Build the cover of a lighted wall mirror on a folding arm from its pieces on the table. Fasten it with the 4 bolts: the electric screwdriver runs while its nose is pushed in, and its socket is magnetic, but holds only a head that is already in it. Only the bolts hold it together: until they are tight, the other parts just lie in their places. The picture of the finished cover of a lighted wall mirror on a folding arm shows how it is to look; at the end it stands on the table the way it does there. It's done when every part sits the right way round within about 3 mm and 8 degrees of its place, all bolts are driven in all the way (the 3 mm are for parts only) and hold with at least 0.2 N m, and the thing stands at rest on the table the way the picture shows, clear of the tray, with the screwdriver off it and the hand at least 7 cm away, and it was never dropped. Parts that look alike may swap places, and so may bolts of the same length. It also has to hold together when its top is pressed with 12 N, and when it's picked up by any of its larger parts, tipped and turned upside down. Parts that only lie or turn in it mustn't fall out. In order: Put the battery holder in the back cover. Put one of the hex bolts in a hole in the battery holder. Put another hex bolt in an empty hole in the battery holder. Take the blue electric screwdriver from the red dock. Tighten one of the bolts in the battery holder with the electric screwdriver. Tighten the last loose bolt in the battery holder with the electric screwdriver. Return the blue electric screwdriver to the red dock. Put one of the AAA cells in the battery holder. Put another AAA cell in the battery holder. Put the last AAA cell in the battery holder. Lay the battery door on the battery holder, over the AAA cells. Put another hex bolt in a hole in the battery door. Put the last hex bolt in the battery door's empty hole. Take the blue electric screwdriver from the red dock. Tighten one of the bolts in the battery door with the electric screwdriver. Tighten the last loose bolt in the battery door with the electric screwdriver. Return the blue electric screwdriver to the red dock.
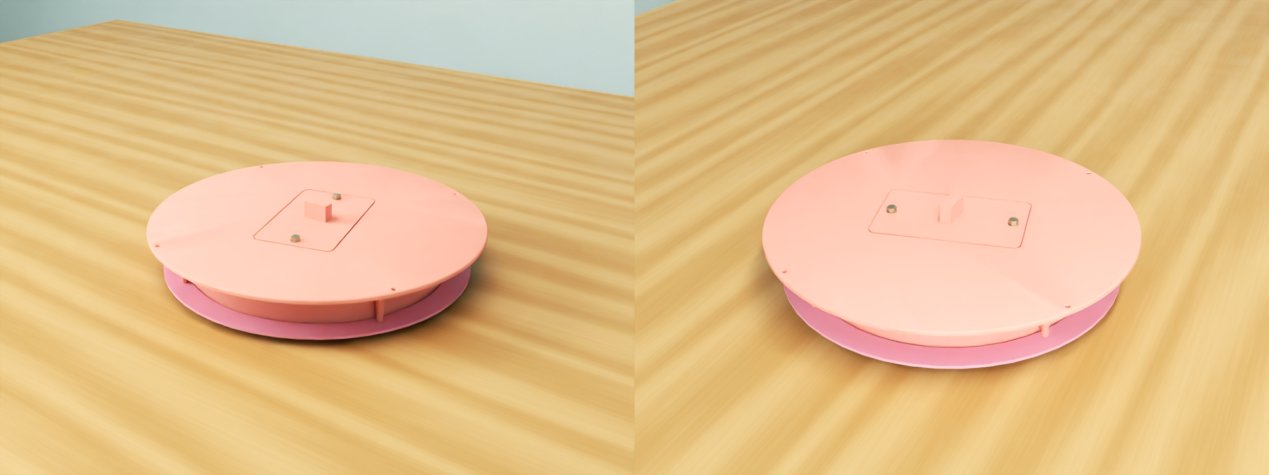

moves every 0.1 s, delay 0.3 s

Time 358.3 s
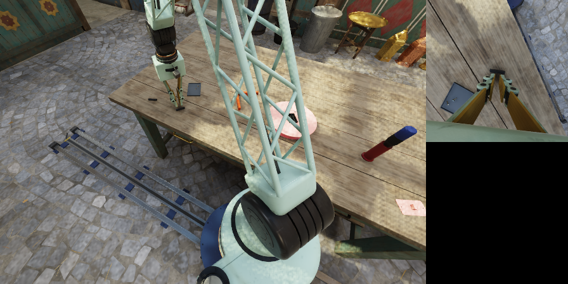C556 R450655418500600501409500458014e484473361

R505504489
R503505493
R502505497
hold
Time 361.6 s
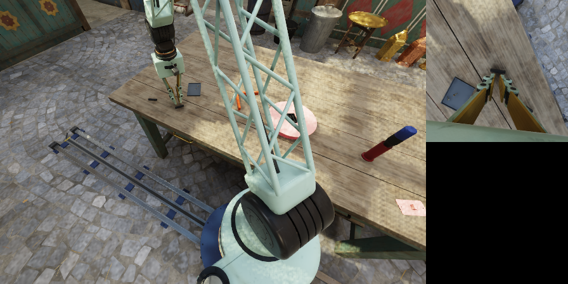C556 R448654423500600500409500458014e483475363

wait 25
R500500500500501500505
R501500499
R501500497499500500518
R502500494
R503500492498500499519
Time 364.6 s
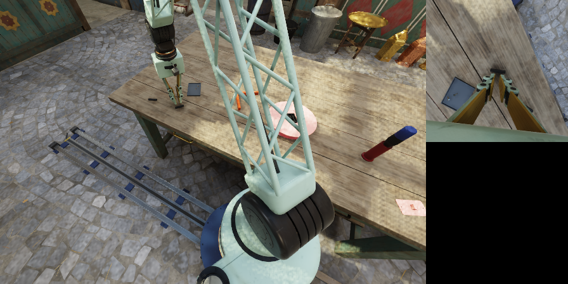C556 R448654423500600501409500459019e483475363

R504499489498501499500
R504498489497501499519
R505498489497501499500
R505499491497500499505
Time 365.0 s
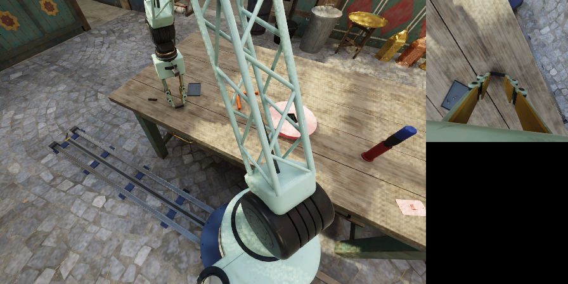C556 R450654420501600499409500459050e483474362

R504500493498500499500
R502500496
hold
hold
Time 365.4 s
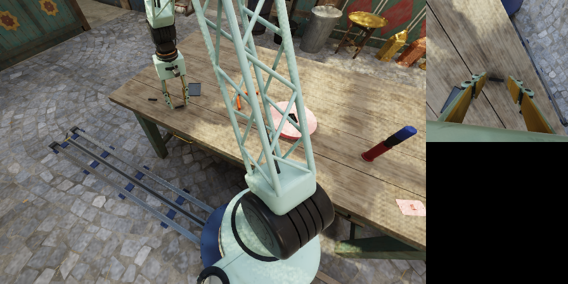C556 R451654416502600496409500459068e484473361

hold
hold
hold
hold
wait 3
